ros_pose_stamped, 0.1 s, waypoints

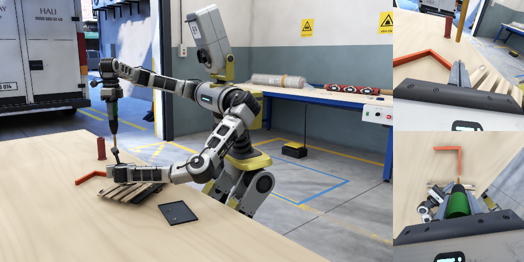R 492 -100 1041, 0 0 -100, -50 -86 0, 37. L 483 -54 829, -11 -97 -22, -99 11 0, 2. Base. Camera 666 1271 1306, -36 -90 -24, -93 37 -1
right_pose: {position: {x: 0.4918, y: -0.1000, z: 1.0406}, orientation: {x: -0.965, y: 0.261, z: 0.002, w: 0.001}}
right_gripper: {position: 0.0372}
left_pose: {position: {x: 0.4831, y: -0.0539, z: 0.8286}, orientation: {x: 0.519, y: -0.583, z: 0.418, w: 0.465}}
left_gripper: {position: 0.0017}
base: {forward: 0.0000, left: 0.0000, turn_left: 0.000}

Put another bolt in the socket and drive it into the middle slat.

right_pose: {position: {x: 0.4913, y: -0.0998, z: 1.0420}, orientation: {x: -0.967, y: 0.257, z: 0.002, w: 0.002}}
right_gripper: {position: 0.0000}
left_pose: {position: {x: 0.4906, y: -0.0844, z: 0.8325}, orientation: {x: 0.538, y: -0.542, z: 0.456, w: 0.458}}
left_gripper: {position: 0.0000}
base: {forward: 0.0000, left: 0.0000, turn_left: -0.001}
